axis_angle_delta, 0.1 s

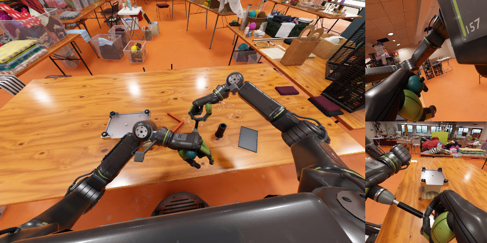R 421 -121 181, -51 28 -81, 36 93 10, 0, tips 17 41 106, 19 54 108, 7 45 63, -11 43 56, -22 42 51. L 226 -100 208, -47 -52 -71, 6 78 -62, 20, tips 15 -22 124, 15 -71 125, 6 -44 74, -10 -37 71, -21 -33 68. Base. Head -8 52. Camera 97 -12 610, 61 -8 -79, -14 -99 0

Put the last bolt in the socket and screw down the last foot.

right position: -0.1 0.2 0.0; rotation: 0.88 -0.35 -0.32 9.3; thumb: 0.2 1.1 -0.7; index: 0.3 -1.2 -0.9; middle: 0.0 0.0 0.0; ring: 0.0 0.0 0.0; little: 0.0 0.0 0.0
left position: 0.2 0.0 0.1; rotation: 0.31 -0.93 -0.19 0.4; gripper: 2.0; thumb: 0.0 0.0 0.0; index: 0.0 0.0 0.0; middle: 0.0 0.0 -0.2; ring: 0.0 -0.5 -1.2; little: 0.0 -0.6 -1.5
base: 0.0 0.0 0.0
